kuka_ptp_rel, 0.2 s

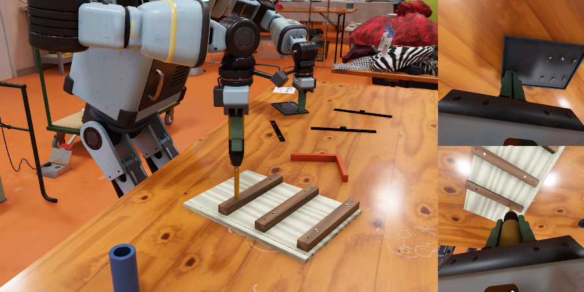R joints 117 70 -101 117 -93 82 26, 425 -354 159, 1 0 -100, 35 -94 0, 32. L joints 75 75 -80 114 -111 70 -106, 378 393 15, 0 0 -100, -52 86 0, 2. Torso joints 433. Base. Camera 730 -1104 471, -39 84 -37, 91 41 -2

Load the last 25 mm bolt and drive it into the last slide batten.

R: PTP_REL {A1 0.05, A2 0.00, A3 0.04, A4 0.01, A5 0.05, A6 0.07, A7 0.00}
R: GRIP(0.0)
L: PTP_REL {A1 0.06, A2 0.03, A3 0.05, A4 0.07, A5 0.06, A6 0.10, A7 0.01}
L: GRIP(0.0)
